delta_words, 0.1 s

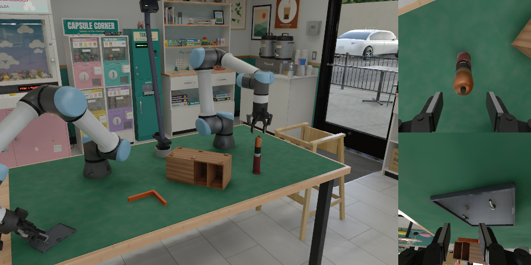R -572 708 950, 60 69 39, -61 8 79, 37. L 314 509 1564, 0 100 -1, -98 0 -19, 55. Camera 758, 0 32 95, 100 0 0

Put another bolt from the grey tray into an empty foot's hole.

R left 1 down 2 tipaway 5 cw 4 tipright 1 L right 0
